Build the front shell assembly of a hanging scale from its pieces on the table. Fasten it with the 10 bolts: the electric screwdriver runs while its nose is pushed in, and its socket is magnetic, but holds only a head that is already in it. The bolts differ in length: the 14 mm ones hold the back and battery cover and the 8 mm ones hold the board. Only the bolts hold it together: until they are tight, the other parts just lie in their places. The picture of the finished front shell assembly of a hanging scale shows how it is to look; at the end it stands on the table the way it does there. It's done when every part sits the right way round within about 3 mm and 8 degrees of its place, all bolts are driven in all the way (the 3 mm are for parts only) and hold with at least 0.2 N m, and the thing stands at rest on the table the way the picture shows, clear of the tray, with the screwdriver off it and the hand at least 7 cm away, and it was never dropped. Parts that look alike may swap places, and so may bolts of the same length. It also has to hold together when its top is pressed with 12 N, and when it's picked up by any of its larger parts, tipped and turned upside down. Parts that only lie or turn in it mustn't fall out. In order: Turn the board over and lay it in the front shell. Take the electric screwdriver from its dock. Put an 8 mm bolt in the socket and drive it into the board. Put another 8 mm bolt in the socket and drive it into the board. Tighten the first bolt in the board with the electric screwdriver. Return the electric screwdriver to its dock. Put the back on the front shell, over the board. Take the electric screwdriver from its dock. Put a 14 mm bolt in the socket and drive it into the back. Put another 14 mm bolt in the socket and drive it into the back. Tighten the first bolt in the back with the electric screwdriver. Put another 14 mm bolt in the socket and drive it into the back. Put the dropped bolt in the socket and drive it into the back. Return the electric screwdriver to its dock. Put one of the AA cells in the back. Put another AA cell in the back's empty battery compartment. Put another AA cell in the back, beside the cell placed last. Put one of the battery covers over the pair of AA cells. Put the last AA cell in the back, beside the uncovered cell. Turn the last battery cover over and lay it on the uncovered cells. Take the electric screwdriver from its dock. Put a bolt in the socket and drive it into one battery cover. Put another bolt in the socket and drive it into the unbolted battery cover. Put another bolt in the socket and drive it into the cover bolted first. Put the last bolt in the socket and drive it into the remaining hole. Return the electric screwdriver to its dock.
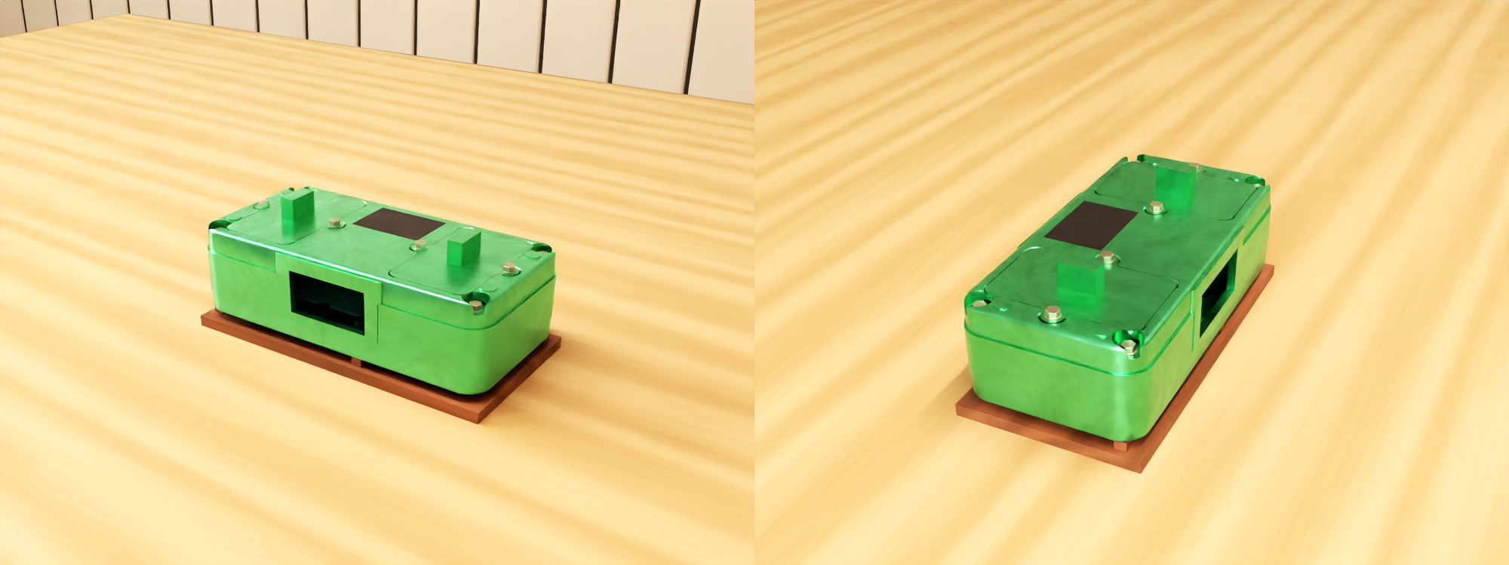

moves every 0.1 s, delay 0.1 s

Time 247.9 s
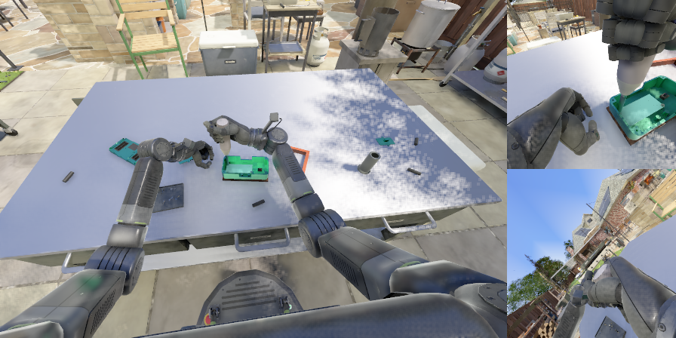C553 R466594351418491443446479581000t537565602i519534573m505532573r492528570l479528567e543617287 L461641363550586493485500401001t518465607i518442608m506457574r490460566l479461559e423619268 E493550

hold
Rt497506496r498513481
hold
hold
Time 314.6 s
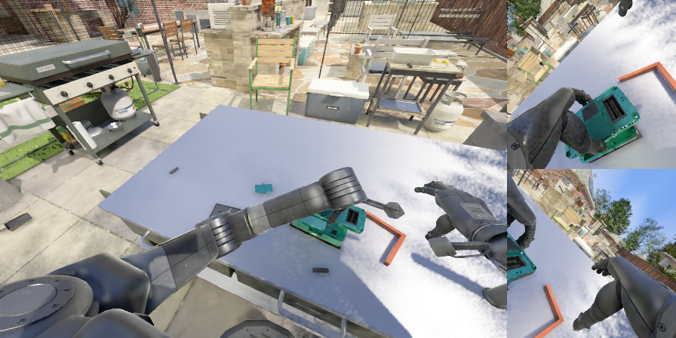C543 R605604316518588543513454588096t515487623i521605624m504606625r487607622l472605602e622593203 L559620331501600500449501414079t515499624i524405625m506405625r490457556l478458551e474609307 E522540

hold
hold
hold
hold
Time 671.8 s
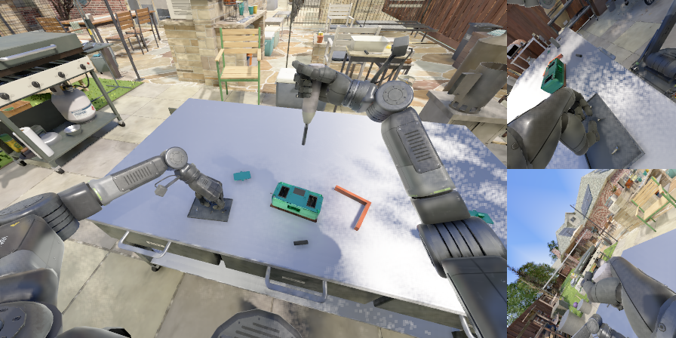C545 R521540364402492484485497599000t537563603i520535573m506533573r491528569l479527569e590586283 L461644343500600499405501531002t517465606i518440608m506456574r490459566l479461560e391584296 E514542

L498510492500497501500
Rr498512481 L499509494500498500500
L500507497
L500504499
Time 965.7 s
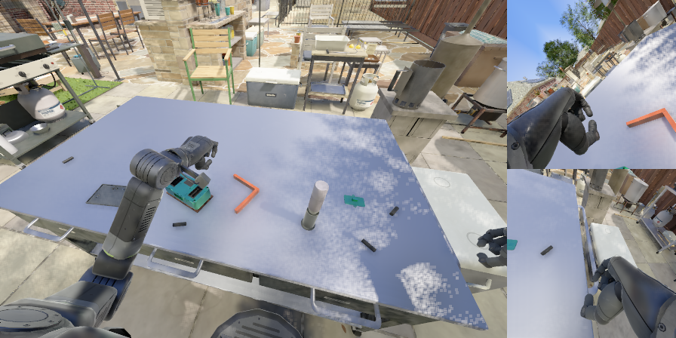C545 R642625295477597508570511571015t518526606i517568608m506544574r490540566l479539560e629576194 L465602363512588546459547422000t518464607i518442608m506457574r490460566l479461559e412622276 E514542

R528509488494509486500
R518506492496506491500 L500500500500501500500
R510503496498504494500
R504501498 L499500500
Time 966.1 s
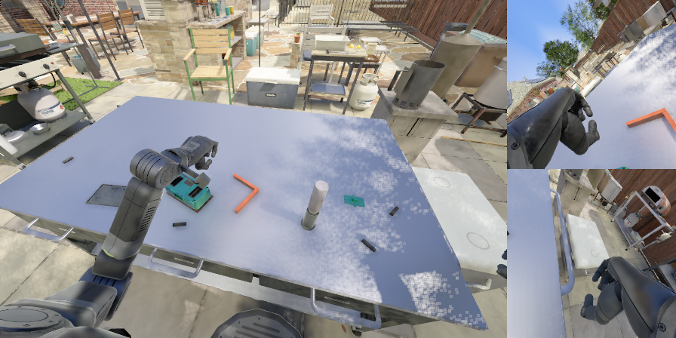C545 R655630290497600501580501560015t518526606i517568608m506544574r490540566l479539560e629575195 L465602363512588546459547422000t518464607i518442608m506457574r490460566l479461559e412622276 E514542

hold
hold
hold
R499499501
hold
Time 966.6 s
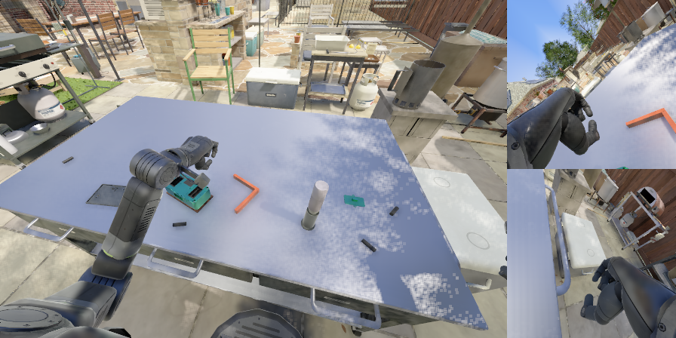C545 R656630289500600501581500559015t518526606i517568608m506544574r490540566l479539560e629575195 L465602363512588546458547422000t518464607i518442608m506457574r490460566l479461559e412622276 E514542

B500502500
B500511500
B500523500
B500537500
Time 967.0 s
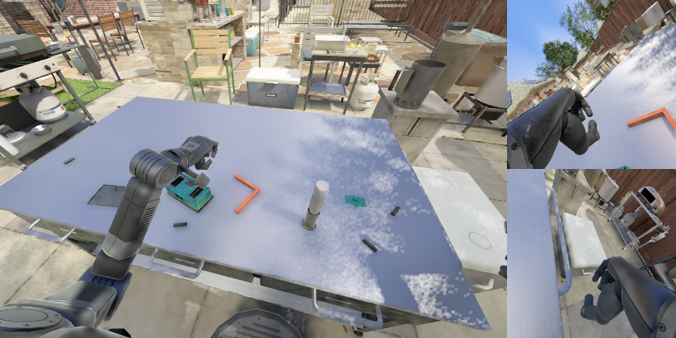C545 R655631289500600501581500559015t518526606i517568608m506544574r490540566l479539560e628575196 L465601363512588546458547422000t518464607i518442608m506457574r490460566l479461559e410622276 E514542

B500548500
L496500501 B501556500
B501562500
B501566499
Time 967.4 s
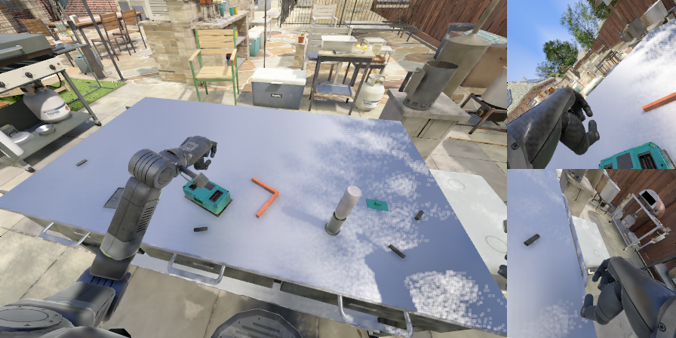C545 R655630290500600501581500559015t518526606i517568608m506544574r490540566l479539560e629575195 L464602363512588546459547422000t518464607i518442608m506457574r490460566l479461559e411622276 E514542

B500565499
B500563500
B500557500
B500550500
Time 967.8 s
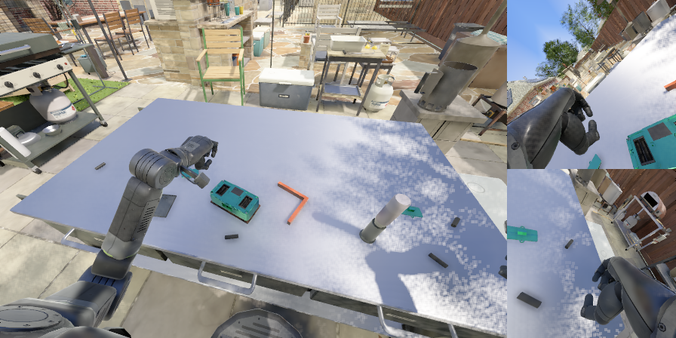C545 R656630289500600501581500559015t518526606i517568608m506544574r490540566l479539560e633575194 L465602363512588546459547422000t518464607i518442608m506457574r490460566l479461559e415622275 E514542

B500538500
B500526500
B500513500
hold
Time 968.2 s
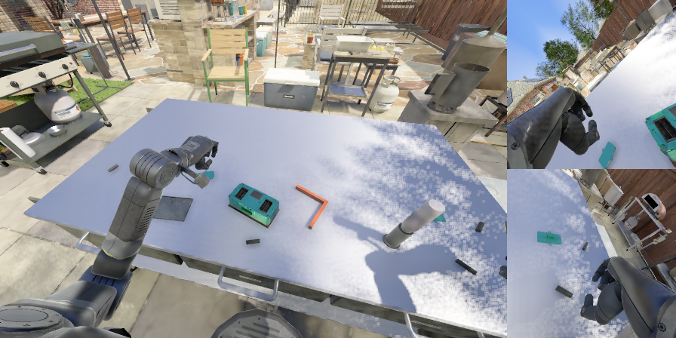C545 R657629289501600500581499559015t518526606i517568608m506544574r490540566l479539560e631575195 L466602363513588546459547422000t518464607i518442608m506457574r490460566l479461559e414622276 E514542

hold
hold
hold
hold
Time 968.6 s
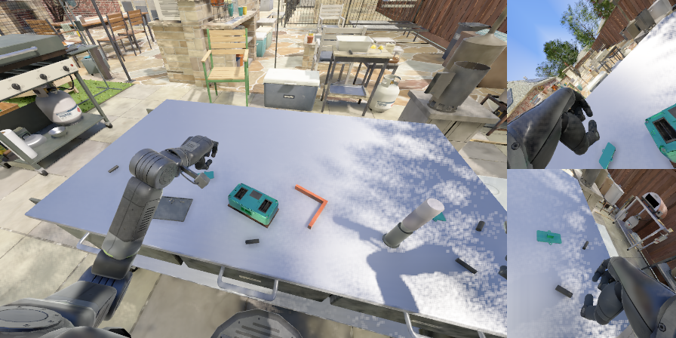C545 R656630289500600501581500559015t518526606i517568608m506544574r490540566l479539560e629575195 L465601363512588546458547422000t518464607i518442608m506457574r490460566l479461559e411622276 E514542

hold
hold
hold
hold
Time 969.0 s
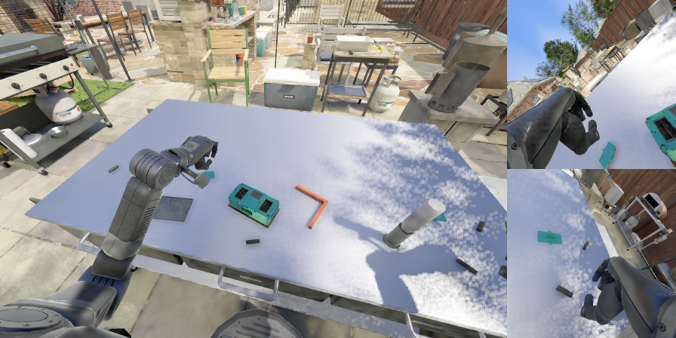C545 R656630289500600501581500559015t518526606i517568608m506544574r490540566l479539560e629575195 L465602363512588546458547422000t518464607i518442608m506457574r490460566l479461559e412622276 E514542

hold
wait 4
R498502501
R497506502
R495512504
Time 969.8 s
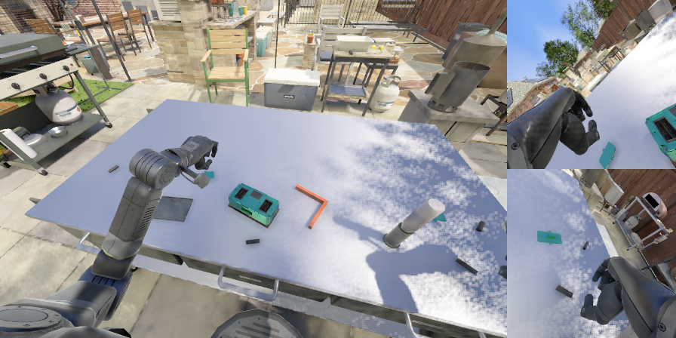C545 R656630289500600501581500559015t518526606i517568608m506544574r490540566l479539560e629575195 L465602363512588546458547422000t518464607i518442608m506457574r490460566l479461559e412622276 E514542

R493517506500499500500
R492517506499499500500
R494513504
R496507502
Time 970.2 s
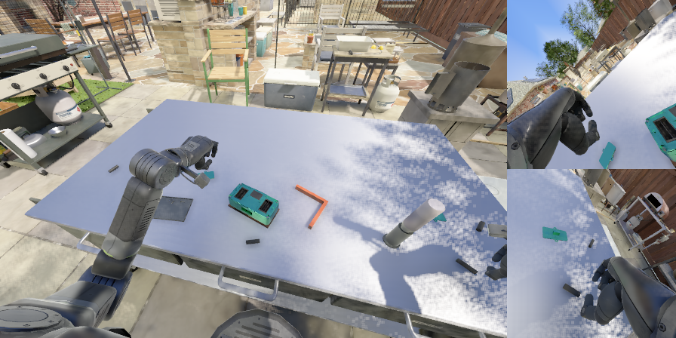C545 R654637291500600500580500560015t518526606i517568608m506544574r490540566l479539560e629578197 L465602363512588546458547422000t518464607i518442608m506457574r490460566l479461559e412622276 E514542

hold
hold
hold
hold
hold
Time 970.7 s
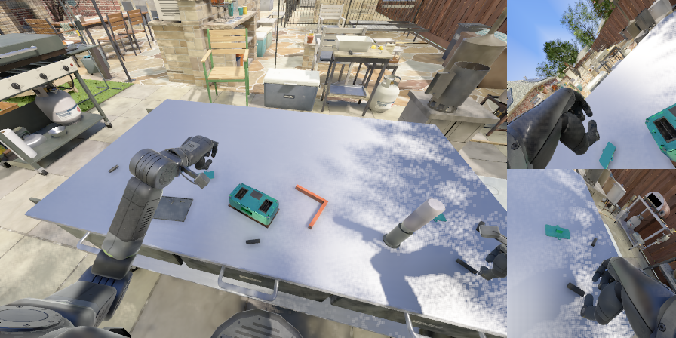C545 R653639291500600500580500560015t518526606i517568608m506544574r490540566l479539560e629579198 L465602363512588546458547422000t518464607i518442608m506457574r490460566l479461559e412622276 E514542

hold
E490500
E467500
E435499
E402498
E373498
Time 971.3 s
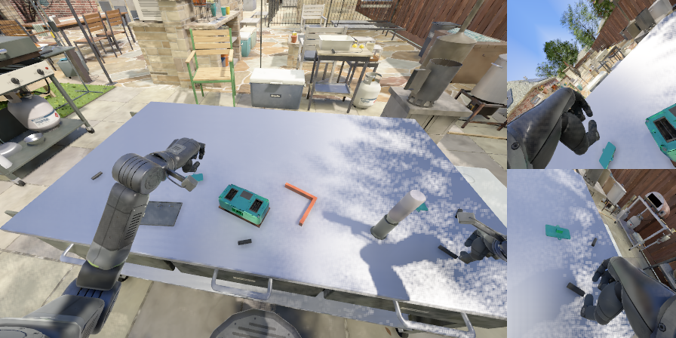C545 R645639308500600500573500568015t518526606i517568608m506544574r490540566l479539560e631579212 L451602359507588547467547418000t518464607i518442608m506457574r490460566l479461559e407622266 E507542

E354497
E346497
E350497
E366498
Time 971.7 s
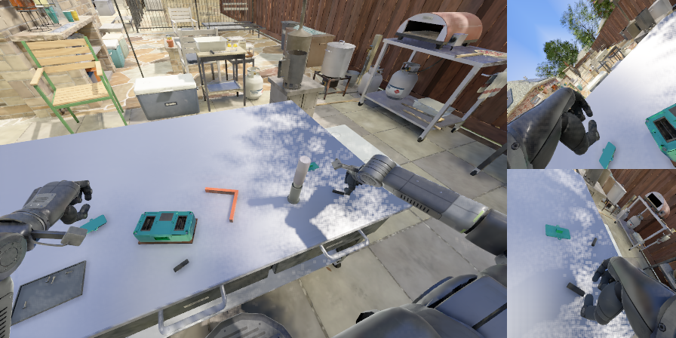C544 R581639374500600500526500597015t518526606i517568608m506544574r490540566l479539560e620580285 L389602313481588544516547413000t518464607i518442608m506457574r490460566l479461559e401622211 E475541

E393498
E427499
hold
hold
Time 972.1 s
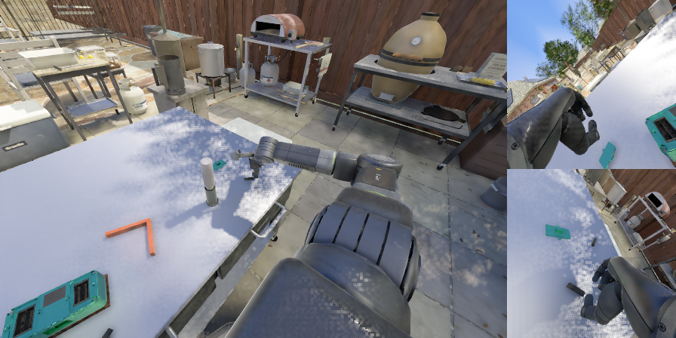C543 R506640395500600500479500598015t518526606i517568608m506544574r490540566l479539560e581580334 L363602254463588530554547430000t518464607i518442608m506457574r490460566l479461559e420623169 E448541

hold
hold
hold
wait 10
R500503499
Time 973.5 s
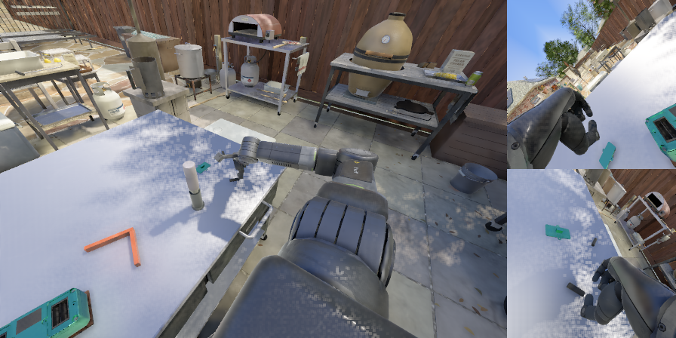C542 R490640395500600500470500595015t518526606i517568608m506544574r490540566l479539560e571580341 L361603241460588527560547435000t518464607i518442608m506457574r490460566l479461559e426623162 E443541

R500509499
R500516499500501500500
R500520500
R499519499
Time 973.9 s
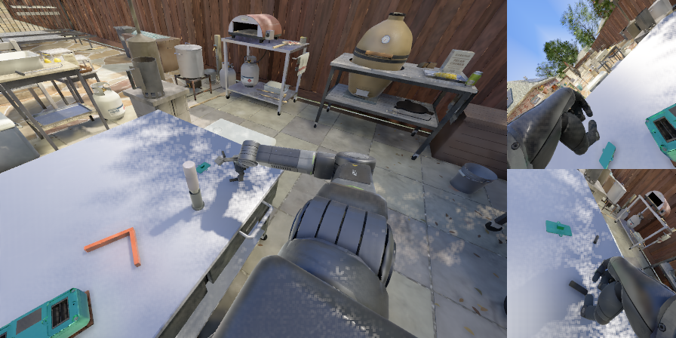C542 R491645395500600499471501596015t518526606i517568608m506544574r490540566l479539560e570583341 L361603241460588527560547435000t518464607i518442608m506457574r490460566l479461559e426623162 E443541

R499515499
R498508499
hold
hold
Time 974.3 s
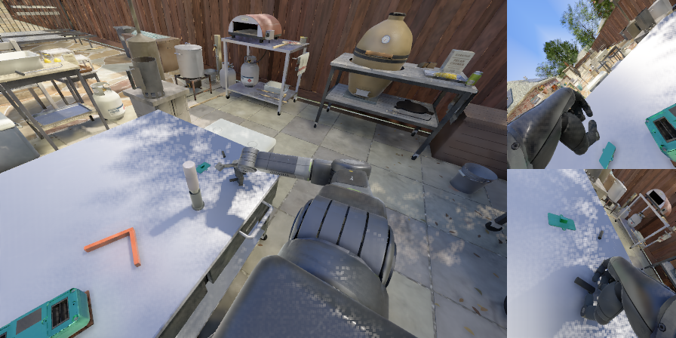C542 R490650395500600500471500596015t518526606i517568608m506544574r490540566l479539560e569588339 L361603241460588527560547435000t518464607i518442608m506457574r490460566l479461559e426623162 E443541

R500499499
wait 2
Rt500502500i500498500
Rt500505500i501495500
hold
Ri501495500
Ri500495500
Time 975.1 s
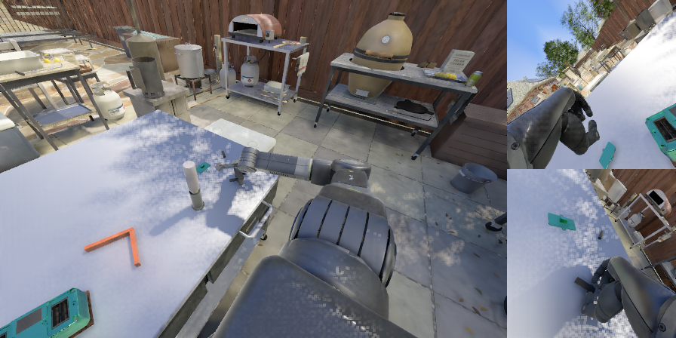C542 R490650395500600500471500596009t518529606i518564608m506544574r490540566l479539560e569588339 L361603241460588527560547435000t518464607i518442608m506457574r490460566l479461559e426623162 E443541

Rt500501500i500495500
Rt500502500i500495500
Rt500503500i501495500
Rt500504500i501495500
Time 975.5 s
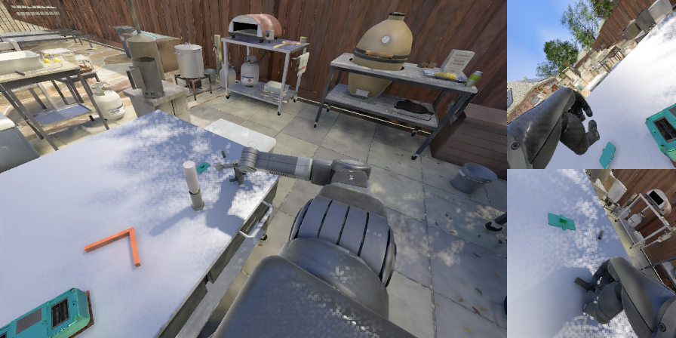C542 R490650395500600500471500596004t518532607i518559608m506544574r490540566l479539560e569588339 L361603241460588527560547435000t518464607i518442608m506457574r490460566l479461559e426623162 E443541

Rt500504500i500497500
Rt500502498i500498498
Rt501505496i501494495m500500497r500500497l500500497
Rt501508495i502491494l501500497
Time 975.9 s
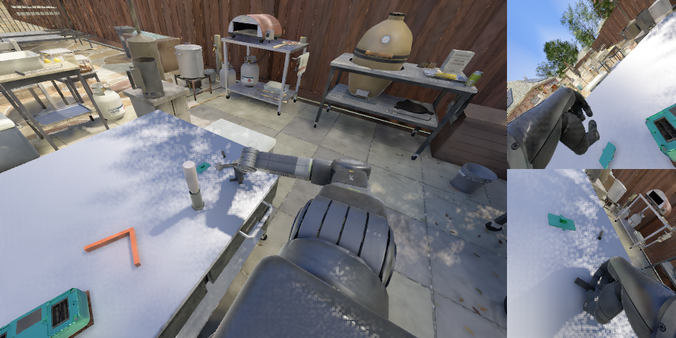C542 R490650395500600500471500596001t517534607i518556609m506544574r490540566l479539560e569588339 L361603241460588527560547435000t518464607i518442608m506457574r490460566l479461559e426623162 E443541

Rm500500497r500500497
Rt501509496i502490495m500500497r500500497l501501497
Rm500500497r500500497
Rm500500497r500500497l500500498
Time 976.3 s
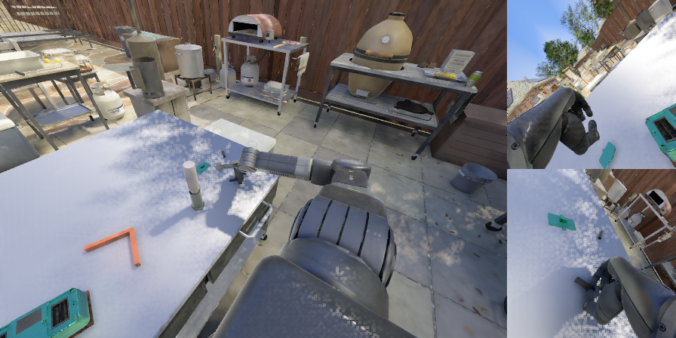C542 R490650395500600500471500596001t518534607i519556608m507544570r490540562l479540555e569588339 L361603241460588527560547435000t518464607i518442608m506457574r490460566l479461559e426623162 E443541

Rm500500497r500500497l500500498
Rt500510495m500500497l500500498
Rm500500497r500501498l500501498
Rm500500497l500501498
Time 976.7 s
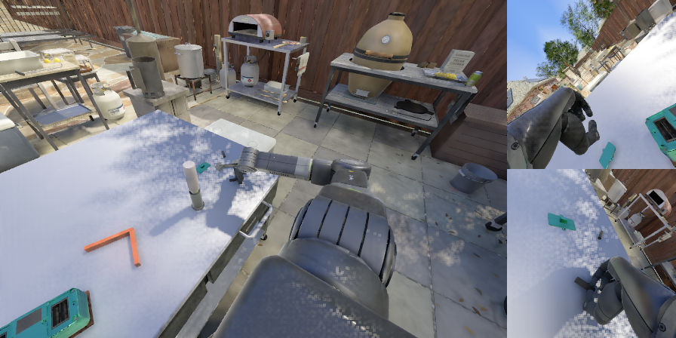C542 R490650395500600500471500596001t518534607i519556608m507544566r491540558l479540553e569588339 L361603241460588527560547435000t518464607i518442608m506457574r490460566l479461559e426623162 E443541

Rm500501498r499501499
Rm500501498r499501499l500501499
hold
Rr500501499
Rr500501499
Rr500502499
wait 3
